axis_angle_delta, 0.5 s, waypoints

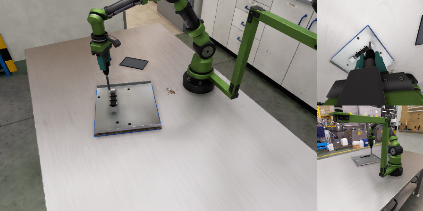R 449 -125 170, 0 0 -100, -71 -70 0, 30. Camera 634 802 752, -33 -66 -67, -90 44 0

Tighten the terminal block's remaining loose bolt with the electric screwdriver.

position: 0.0 0.1 -0.4; rotation: 0.17 -0.93 -0.33 0.1; gripper: 0.0
